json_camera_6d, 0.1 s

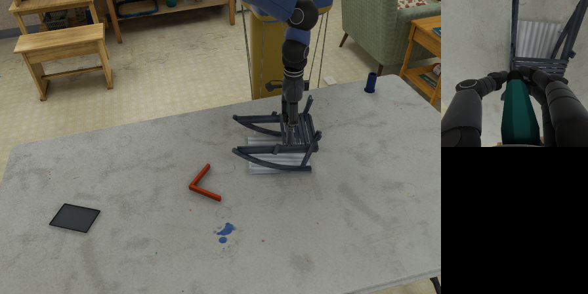R 236 -90 1283, 7 73 68, 3 -68 73, 17, tips 0 -23 176, 15 16 177, -15 19 177. Base. Camera 1038, -7 -75 -66
{"arm": {"position": [0.236, -0.090, 1.283], "rotation": [-0.997, 0.032, 0.074, 0.032, -0.685, 0.728], "gripper": 0.017, "thumb": [0.000, -0.023, 0.176], "index": [0.015, 0.016, 0.177], "middle": [-0.015, 0.019, 0.177]}, "base": [0.000, 0.000, 0.000]}

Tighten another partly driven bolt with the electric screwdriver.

{"arm": {"position": [0.236, -0.088, 1.286], "rotation": [-0.997, 0.032, 0.073, 0.032, -0.686, 0.727], "gripper": 0.003, "thumb": [0.000, -0.002, 0.167], "index": [0.015, -0.002, 0.170], "middle": [-0.015, 0.002, 0.170]}, "base": [0.000, 0.000, 0.000]}
